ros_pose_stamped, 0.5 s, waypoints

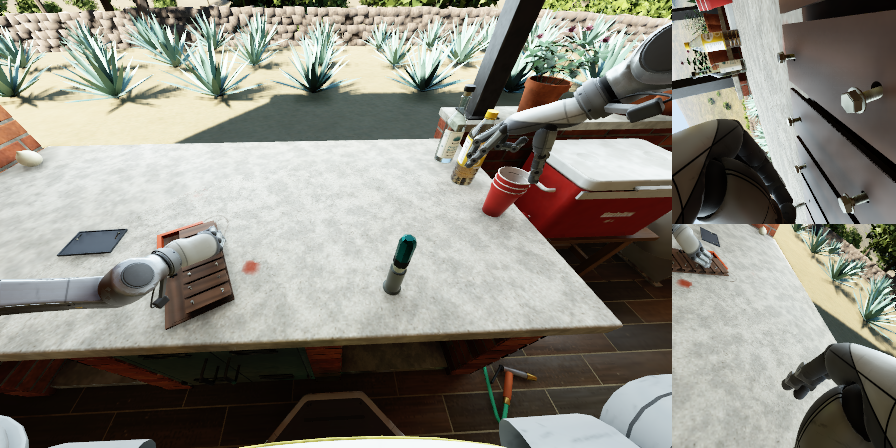R 539 -378 281, 0 0 -100, 64 77 0, 104, tips 9 -10 133, 26 112 135, 7 112 136, -11 43 71. L 576 347 46, 83 31 -46, -35 94 1, 0, tips 19 -44 123, 20 -56 124, 7 -47 76, -11 -44 67. Base. Camera 134 -4 547, 69 -3 -72, -4 -100 0
right_pose: {position: {x: 0.5389, y: -0.3781, z: 0.2809}, orientation: {x: -0.342, y: -0.940, z: 0.001, w: 0.001}}
right_gripper: {position: 0.1037}
right_thumb: {thumb_x: 0.0088, thumb_y: -0.0098, thumb_z: 0.1331}
right_index: {index_x: 0.0258, index_y: 0.1123, index_z: 0.1349}
right_middle: {middle_x: 0.0071, middle_y: 0.1122, middle_z: 0.1357}
right_ring: {ring_x: -0.0111, ring_y: 0.0434, ring_z: 0.0711}
left_pose: {position: {x: 0.5761, y: 0.3469, z: 0.0459}, orientation: {x: -0.149, y: 0.841, z: 0.095, w: 0.512}}
left_gripper: {position: 0.0000}
left_thumb: {thumb_x: 0.0186, thumb_y: -0.0441, thumb_z: 0.1226}
left_index: {index_x: 0.0196, index_y: -0.0556, index_z: 0.1237}
left_middle: {middle_x: 0.0071, middle_y: -0.0472, middle_z: 0.0756}
left_ring: {ring_x: -0.0109, ring_y: -0.0438, ring_z: 0.0672}
base: {forward: 0.0000, left: 0.0000, turn_left: 0.000}

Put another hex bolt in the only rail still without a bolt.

right_pose: {position: {x: 0.5389, y: -0.3783, z: 0.2809}, orientation: {x: -0.342, y: -0.940, z: 0.001, w: 0.001}}
right_gripper: {position: 0.1032}
right_thumb: {thumb_x: 0.0092, thumb_y: -0.0098, thumb_z: 0.1337}
right_index: {index_x: 0.0260, index_y: 0.1124, index_z: 0.1346}
right_middle: {middle_x: 0.0071, middle_y: 0.1124, middle_z: 0.1356}
right_ring: {ring_x: -0.0111, ring_y: 0.0431, ring_z: 0.0703}
left_pose: {position: {x: 0.5749, y: 0.3463, z: 0.0418}, orientation: {x: -0.140, y: 0.822, z: 0.092, w: 0.544}}
left_gripper: {position: 0.0001}
left_thumb: {thumb_x: 0.0176, thumb_y: -0.0460, thumb_z: 0.1213}
left_index: {index_x: 0.0197, index_y: -0.0546, index_z: 0.1233}
left_middle: {middle_x: 0.0071, middle_y: -0.0472, middle_z: 0.0758}
left_ring: {ring_x: -0.0109, ring_y: -0.0437, ring_z: 0.0673}
